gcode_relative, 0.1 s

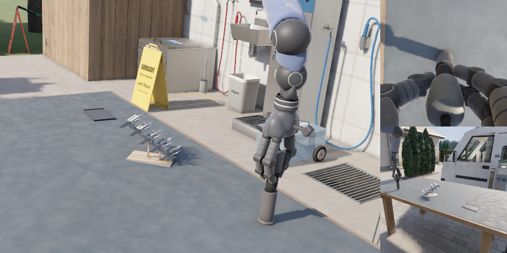R 767 -120 148, 0 -3 -100, 98 18 0, 23, tips 0 -24 177, 15 23 179, -15 21 179. Base. Camera 1628 721 657, -54 -78 -32, -84 54 8

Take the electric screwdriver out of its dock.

G91 G1 X0.0 Y0.0 Z0.0 A0.0 B0.0 C0.0 S7.4
M100 (thumb) 0.0 6.9 -2.8
M100 (index) 0.0 -5.1 -1.8
M100 (middle) 0.0 -4.7 -1.7
